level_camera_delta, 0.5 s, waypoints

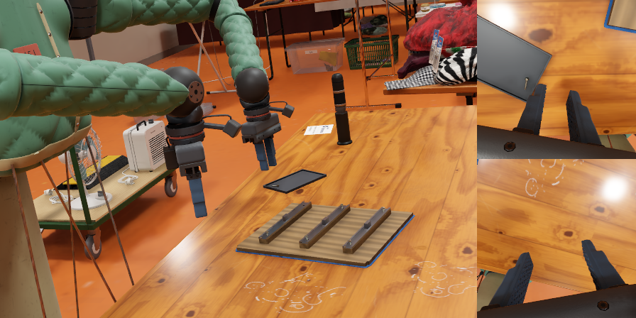R -140 434 1208, 0 100 -1, 13 -1 -99, 60. L -7 549 1756, 5 100 -4, -60 0 -80, 26. Camera 635, -4 29 96, 99 15 0

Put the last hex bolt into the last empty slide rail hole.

R501500500 L507534549505501506500
